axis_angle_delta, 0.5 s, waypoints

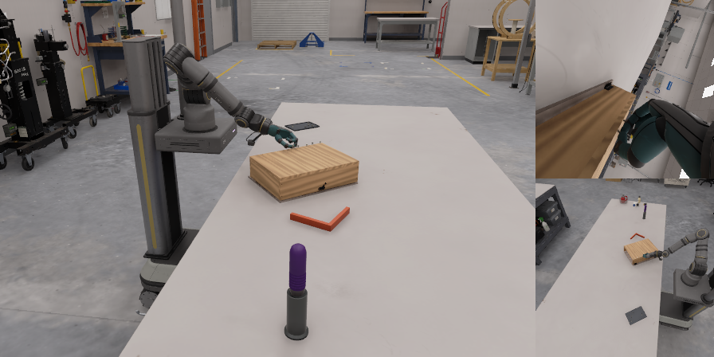R 487 -200 94, 64 -63 -45, 70 71 0, 0, tips 14 34 90, 16 45 91, 5 37 60. Base. Camera 664 -1666 607, -17 90 -40, 98 18 -1

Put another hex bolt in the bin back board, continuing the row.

position: -0.1 0.0 -0.1; rotation: -0.73 -0.68 0.00 6.5; thumb: 0.0 0.1 0.0; index: 0.0 -0.1 -0.1; middle: 0.0 0.0 -0.1
base: 0.0 0.0 0.0
